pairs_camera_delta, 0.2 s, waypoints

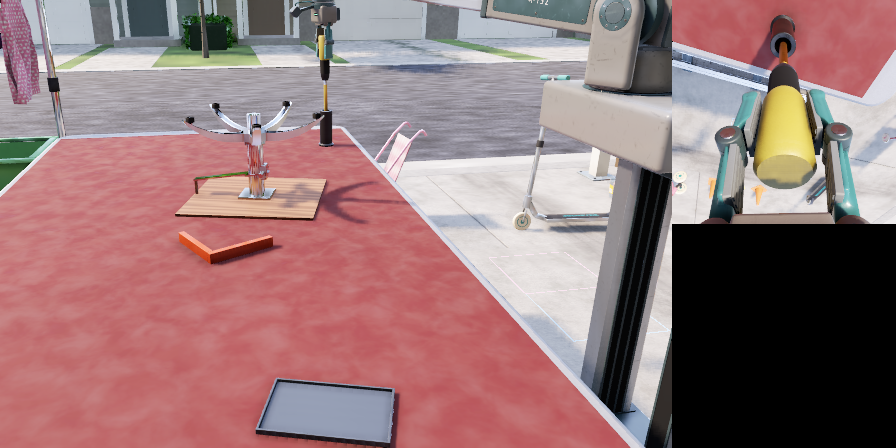R -35 -512 1798, 1 93 38, -52 -32 79, 34. Base. Camera 456, 0 -93 -36

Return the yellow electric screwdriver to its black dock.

position x=+0 y=+55 z=+21 grip=-15 | base forward=+0 left=+0 turn_left=+0.0
